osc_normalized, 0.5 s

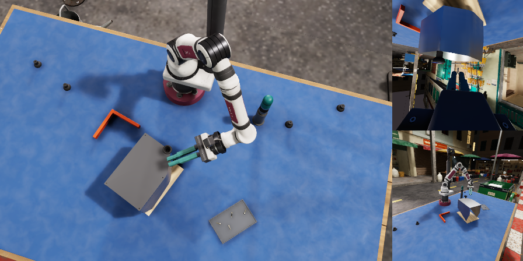R 356 77 235, 52 -79 -33, 83 55 0, 6. Camera 560 228 1307, -29 -10 -95, -29 96 -1

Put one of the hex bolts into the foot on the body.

[-0.118, -0.079, -0.007, 0.000, 0.000, 0.000, 0.91]
